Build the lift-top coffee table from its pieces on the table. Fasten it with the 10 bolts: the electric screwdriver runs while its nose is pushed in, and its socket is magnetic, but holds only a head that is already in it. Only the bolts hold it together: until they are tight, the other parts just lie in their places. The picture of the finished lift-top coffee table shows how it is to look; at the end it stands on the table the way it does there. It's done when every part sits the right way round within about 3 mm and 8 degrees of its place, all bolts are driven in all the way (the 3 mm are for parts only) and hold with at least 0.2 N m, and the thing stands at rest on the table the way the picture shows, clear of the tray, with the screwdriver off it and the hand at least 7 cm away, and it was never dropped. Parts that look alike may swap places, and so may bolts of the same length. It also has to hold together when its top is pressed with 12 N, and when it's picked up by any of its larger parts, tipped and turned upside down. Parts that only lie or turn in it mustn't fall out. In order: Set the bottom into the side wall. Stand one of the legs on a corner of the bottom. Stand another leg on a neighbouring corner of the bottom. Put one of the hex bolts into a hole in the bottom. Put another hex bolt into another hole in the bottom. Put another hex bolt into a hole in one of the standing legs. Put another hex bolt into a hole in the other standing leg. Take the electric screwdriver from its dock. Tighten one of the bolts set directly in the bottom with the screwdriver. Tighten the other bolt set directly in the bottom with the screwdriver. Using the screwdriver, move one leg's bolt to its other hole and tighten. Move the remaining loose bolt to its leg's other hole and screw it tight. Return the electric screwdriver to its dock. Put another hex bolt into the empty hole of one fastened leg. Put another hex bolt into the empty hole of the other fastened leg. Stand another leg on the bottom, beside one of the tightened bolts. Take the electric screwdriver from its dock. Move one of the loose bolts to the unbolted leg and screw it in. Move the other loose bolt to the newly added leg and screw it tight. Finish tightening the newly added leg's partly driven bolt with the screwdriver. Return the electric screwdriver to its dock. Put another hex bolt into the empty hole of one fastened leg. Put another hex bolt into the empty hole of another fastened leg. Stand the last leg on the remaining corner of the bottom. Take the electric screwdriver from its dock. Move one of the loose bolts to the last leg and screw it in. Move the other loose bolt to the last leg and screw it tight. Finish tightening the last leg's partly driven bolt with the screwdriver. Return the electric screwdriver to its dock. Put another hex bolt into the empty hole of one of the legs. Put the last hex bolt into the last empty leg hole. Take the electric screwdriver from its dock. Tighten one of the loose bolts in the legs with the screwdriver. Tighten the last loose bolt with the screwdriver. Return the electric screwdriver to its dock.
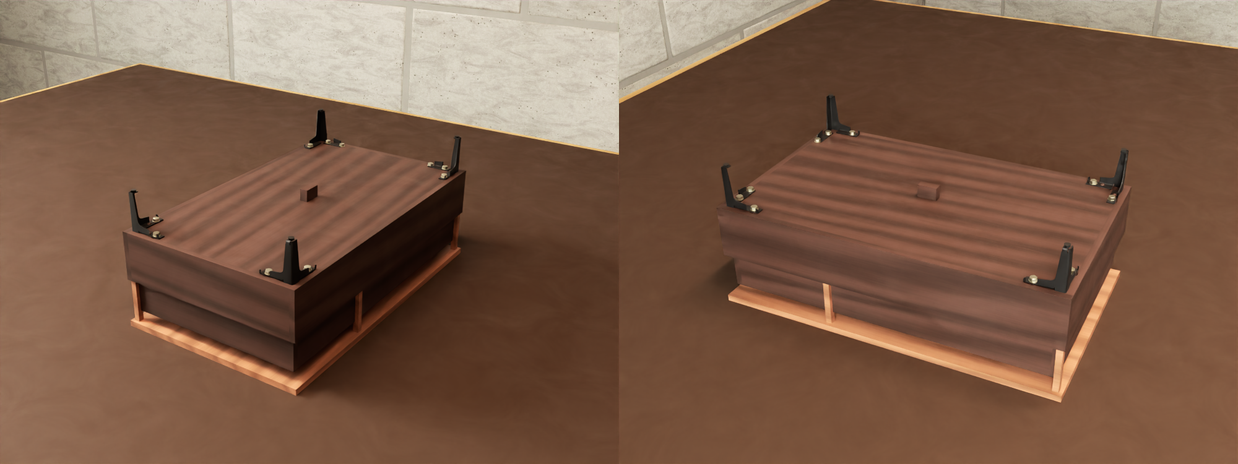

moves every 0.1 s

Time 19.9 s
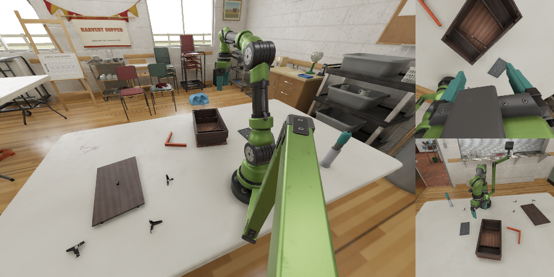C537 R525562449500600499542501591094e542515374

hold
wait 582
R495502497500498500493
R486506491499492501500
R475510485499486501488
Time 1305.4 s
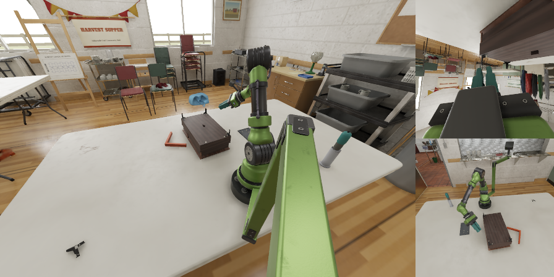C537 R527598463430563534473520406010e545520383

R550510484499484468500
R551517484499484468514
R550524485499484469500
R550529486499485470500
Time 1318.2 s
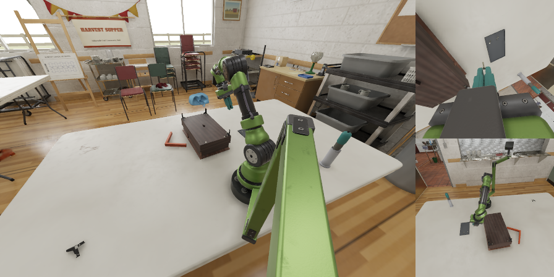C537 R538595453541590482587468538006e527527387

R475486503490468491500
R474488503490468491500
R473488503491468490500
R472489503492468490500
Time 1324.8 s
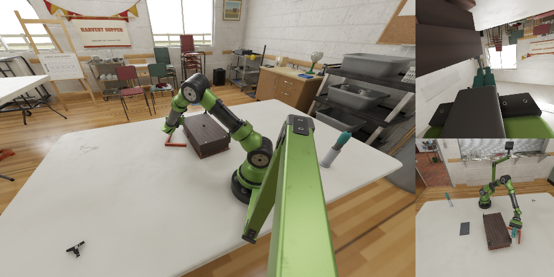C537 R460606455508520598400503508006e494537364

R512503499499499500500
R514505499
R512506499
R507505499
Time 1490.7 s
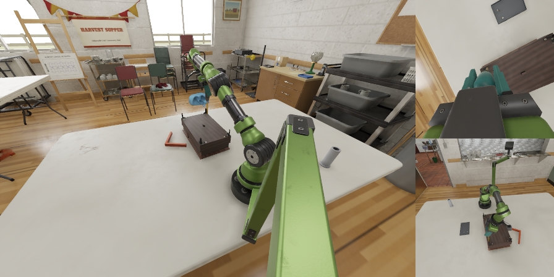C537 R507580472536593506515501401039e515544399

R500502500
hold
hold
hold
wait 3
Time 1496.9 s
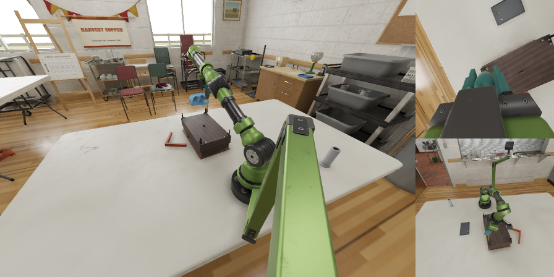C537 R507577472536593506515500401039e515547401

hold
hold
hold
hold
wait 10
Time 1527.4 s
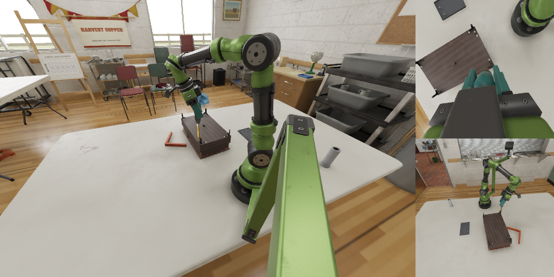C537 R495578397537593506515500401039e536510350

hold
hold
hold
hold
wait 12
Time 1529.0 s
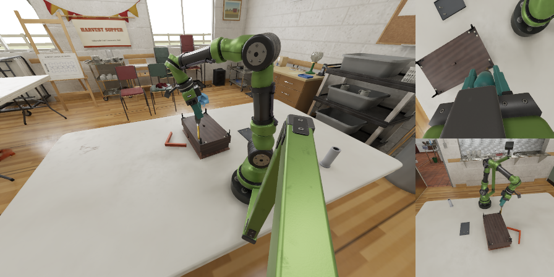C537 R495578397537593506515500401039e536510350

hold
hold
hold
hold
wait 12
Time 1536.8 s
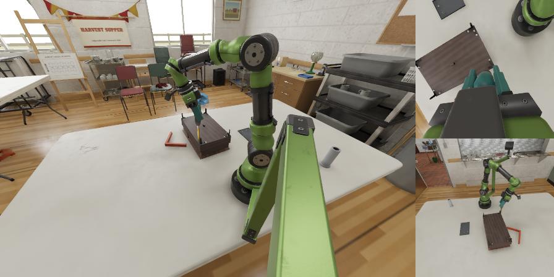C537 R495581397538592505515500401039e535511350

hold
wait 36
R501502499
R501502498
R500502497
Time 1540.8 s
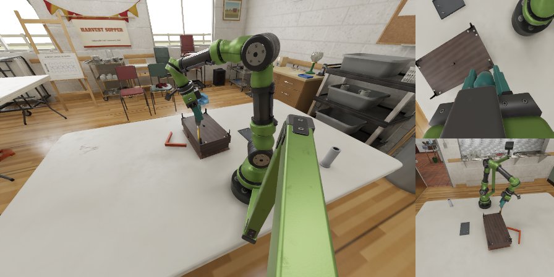C537 R495581397537593506514501401039e536510350

R499502496
hold
R500503498
R500503498
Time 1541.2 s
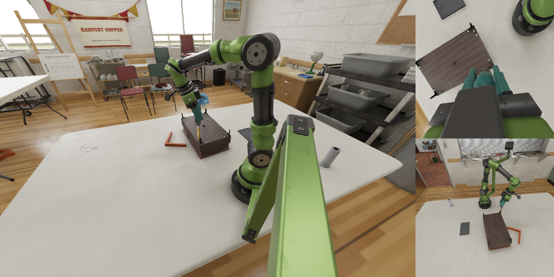C537 R495581397537592507515501401039e536510350

hold
R500503499
R501503500
R501503501
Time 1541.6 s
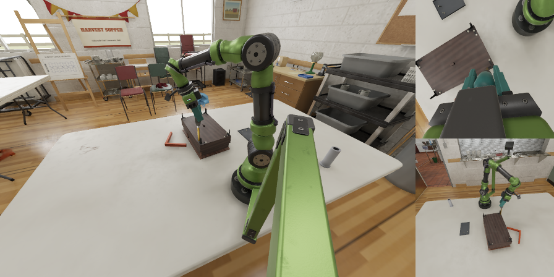C537 R495581397537593507515501401039e536510350

R501502501
hold
hold
hold
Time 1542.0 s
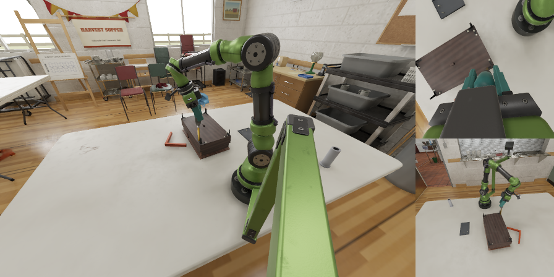C537 R495581397537593506514500401039e536510350

hold
hold
hold
hold
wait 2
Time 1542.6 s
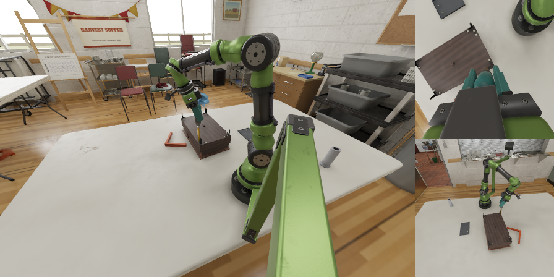C537 R495581397537593506514500401039e536510350

hold
hold
hold
hold
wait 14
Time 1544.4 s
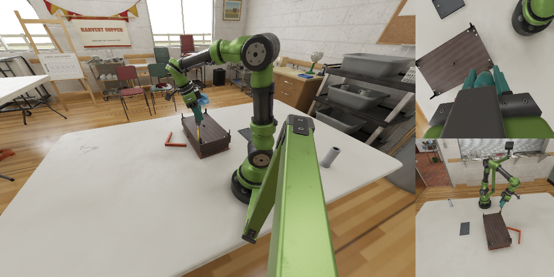C537 R495581397537593506514500401039e536510350

hold
hold
hold
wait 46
R500504500
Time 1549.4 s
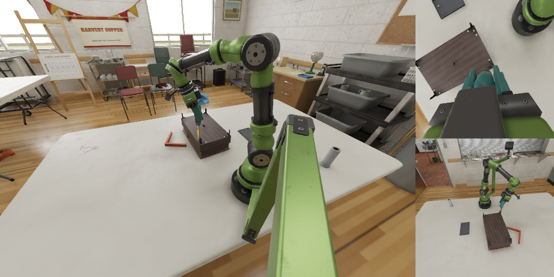C537 R495581397537593506514500401039e536510350

R500505500
R501506500
R501506500
R501506500
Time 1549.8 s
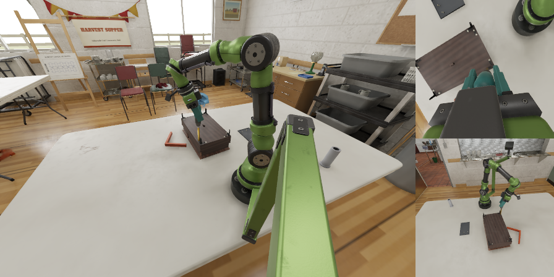C537 R495581397537593506514500401039e536511350

hold
hold
hold
hold
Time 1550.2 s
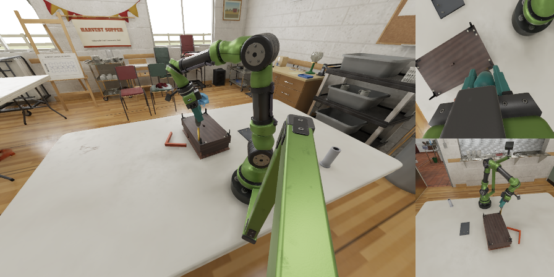C537 R495582397537593506514500401039e535511350

hold
hold
hold
hold
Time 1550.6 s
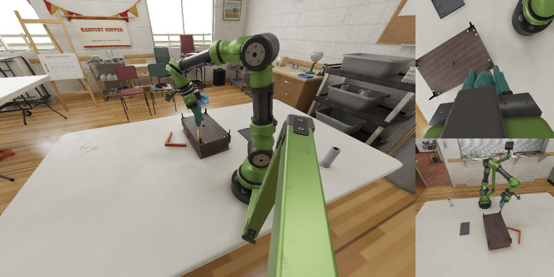C537 R495582397537593506514500401039e535511350

hold
hold
hold
hold
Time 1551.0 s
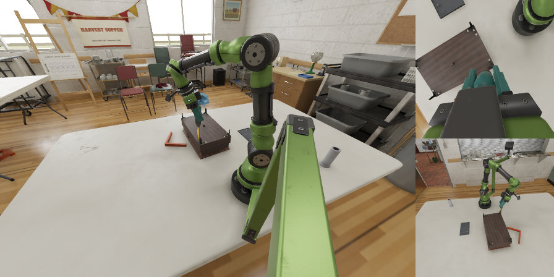C537 R495582397537593506515500401039e535511350

hold
R500502500
R500500500
R501499500
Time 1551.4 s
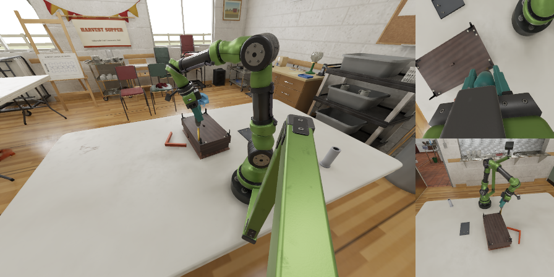C537 R495581397537593506514500401039e535511350

R501499500
R501499500
R500498500
R500497500
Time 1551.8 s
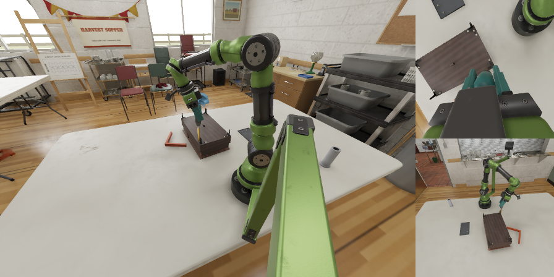C537 R496581397537593506514500401039e536510350

R500496500
R500495500
R500496500
R500497499
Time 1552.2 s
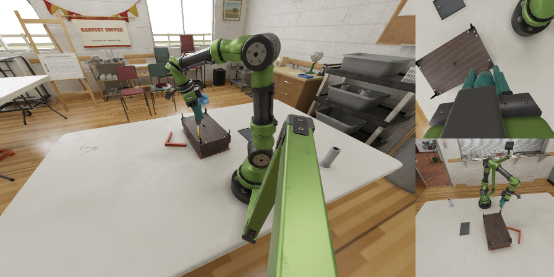C537 R496579397537593506515500401039e536510350

hold
hold
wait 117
R500492501
R500481501
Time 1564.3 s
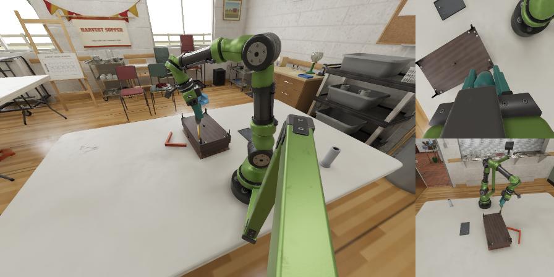C537 R496577397537593506515500401039e536510350

R494474508501495499500
R485473517502488497500e488503507
R477477526503481495500
R471482534503476494500
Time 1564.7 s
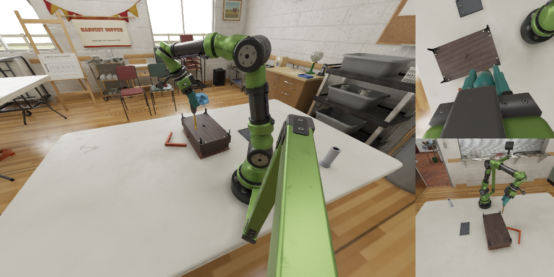C537 R488566406540590516535502406039e532512352

R466489538502473495500
R466495540500473496500
R469501542499473497500
R472506544498475498500
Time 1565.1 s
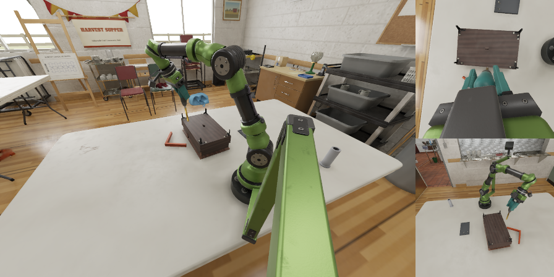C537 R476565421536588529565498424039e518518359

R477509547497477500500
R483512550496479502500
R490513549497482504500
R496514545498485505500
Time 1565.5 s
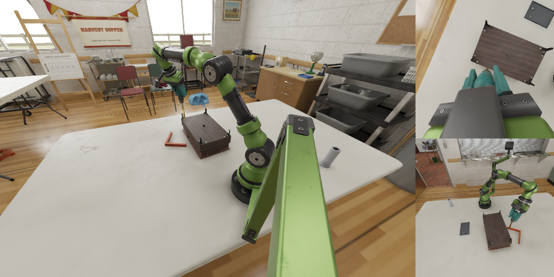C537 R469570442525591534585496447039e512525370

R500512538498489505500
R502510530499492504500
R503506518
R501502507500498501500
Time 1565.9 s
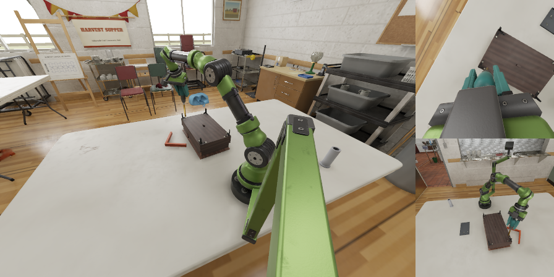C537 R470575455516592535591500458039e512528378

hold
hold
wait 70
R499501500
R495504501
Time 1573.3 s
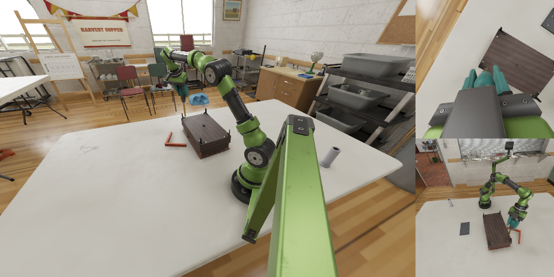C537 R470575455516593535591500459039e512528378

R492507502
R493509502
R496509501
hold
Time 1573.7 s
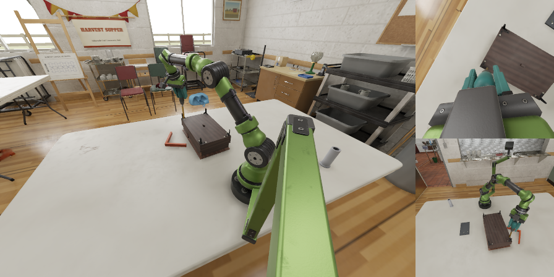C537 R467578456516593535591500459039e510530379

hold
R500499500
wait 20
R500500500
R501500500
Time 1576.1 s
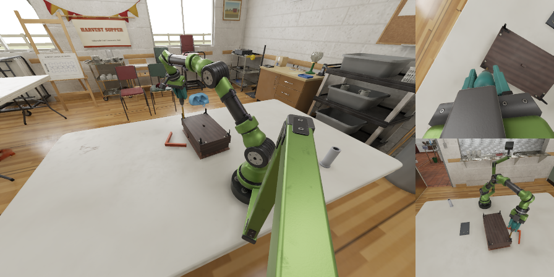C537 R467579456516592535591500459039e510530379

R501501500
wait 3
R500500500
hold
hold
R500500500
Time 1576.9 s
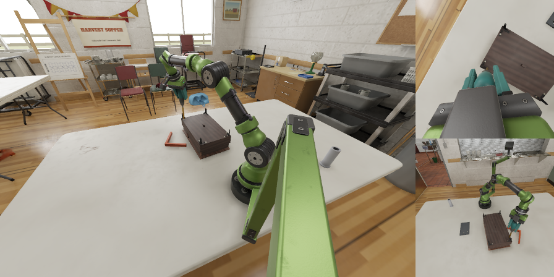C537 R467579456516593535591500459039e510530379

hold
R500500499
hold
hold
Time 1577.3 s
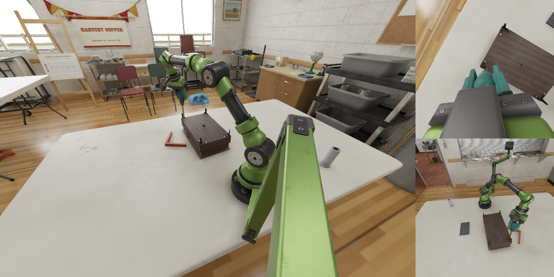C537 R467580456516592535591500459039e511530379

hold
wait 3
Re492502494
hold
R499500500
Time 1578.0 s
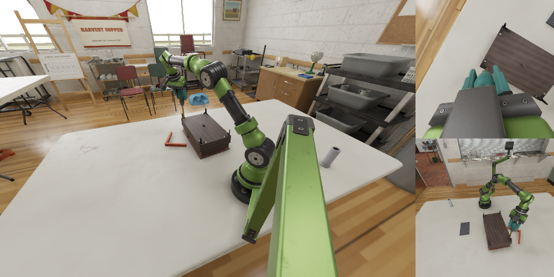C537 R467580456516593535591500459039e509530377

hold
hold
hold
hold
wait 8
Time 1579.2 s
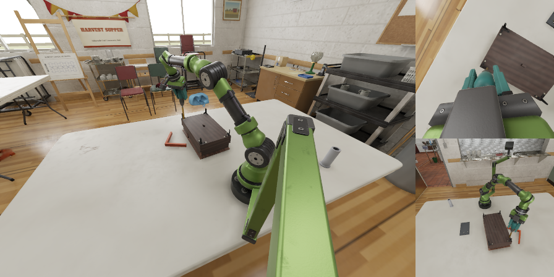C537 R467580456516593534591500459039e509530377

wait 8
R500501500
hold
hold
hold
hold
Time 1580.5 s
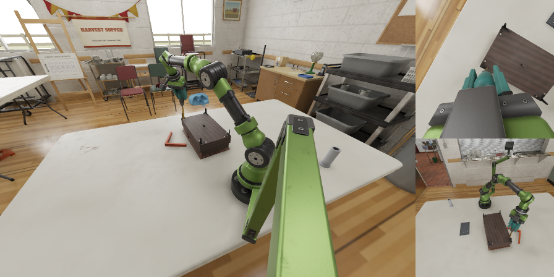C537 R467580456516593535591500459039e509530377

hold
hold
hold
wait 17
R500500501
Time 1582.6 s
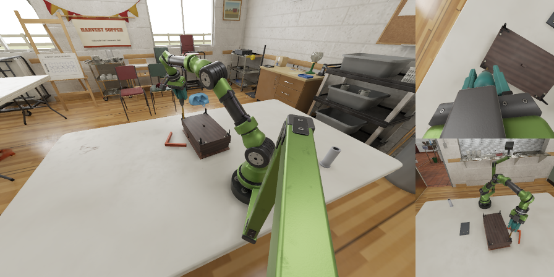C537 R467580456516593535591500459039e509530377

R500500502
R500500503
R501500503
R501500503
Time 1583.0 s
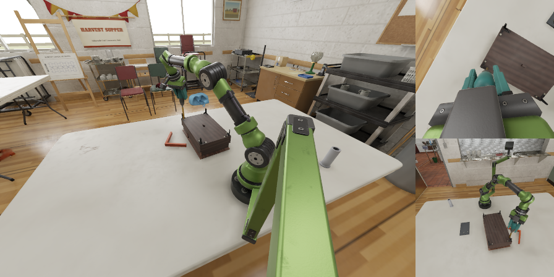C537 R467580456516593534591500459039e508531378

hold
R500501500
R499500498
R498499496
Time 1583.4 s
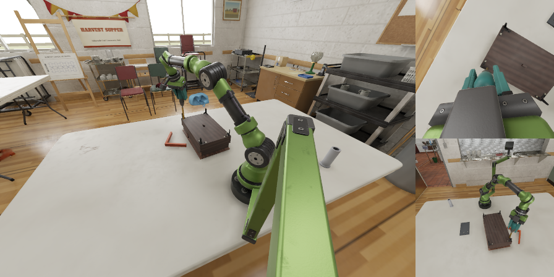C537 R467580456516593534591500459039e508531378

R498499495
R498500495
hold
R499501499
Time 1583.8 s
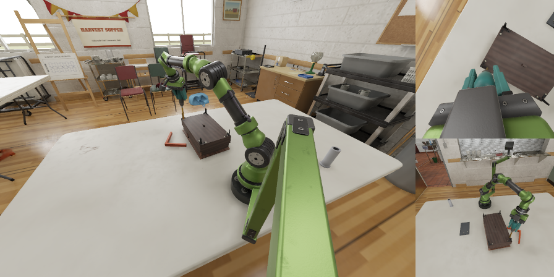C537 R466580455516592536591500459039e508530376

R500501500
R500501501
R500501501
R500501501
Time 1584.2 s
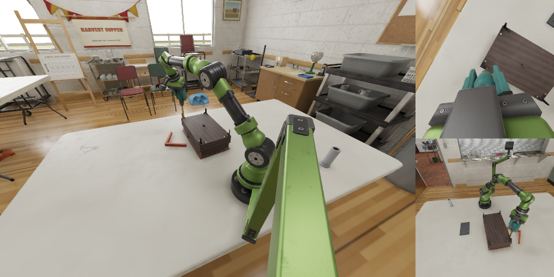C537 R466580456516592535591500459039e508530377

hold
hold
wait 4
Re494502495
hold
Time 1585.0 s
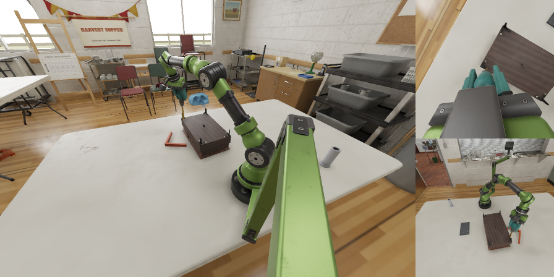C537 R466580456516592535591500459039e507531377

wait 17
R500500500
R500499500
R500497500500500500500
R500496500
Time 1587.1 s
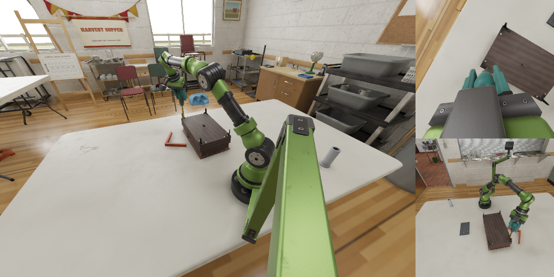C537 R466580456516592535591500459039e506531376

R500495500
R500493500
R500492500
R500492500
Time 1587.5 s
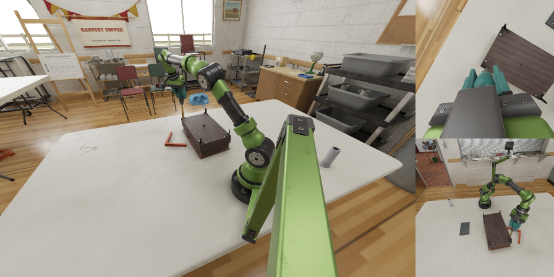C537 R466578456516592535591500459039e506531376

R501494501
hold
R500499500
hold
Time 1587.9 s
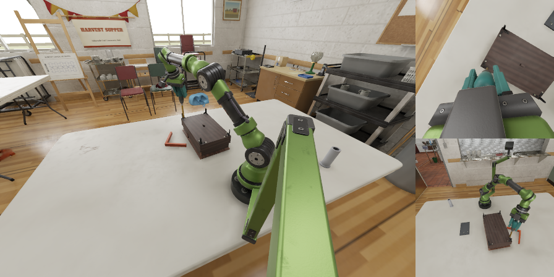C537 R466576456516592535591500459039e506531377

hold
hold
hold
hold
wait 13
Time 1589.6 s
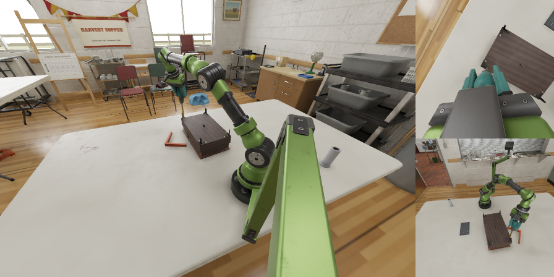C537 R466576456516592535591500459039e506531377

hold
hold
hold
hold
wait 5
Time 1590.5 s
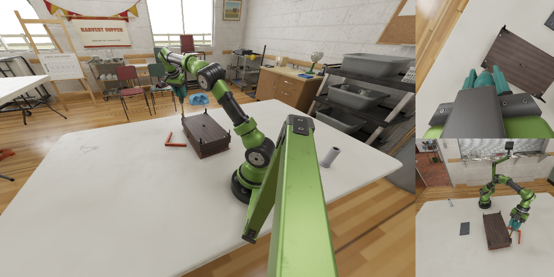C537 R466576456516592535591500459039e506531377

hold
hold
hold
hold
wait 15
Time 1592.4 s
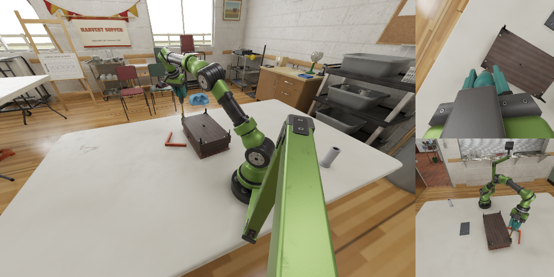C537 R466576456516592535591500459039e506531377

hold
hold
hold
hold
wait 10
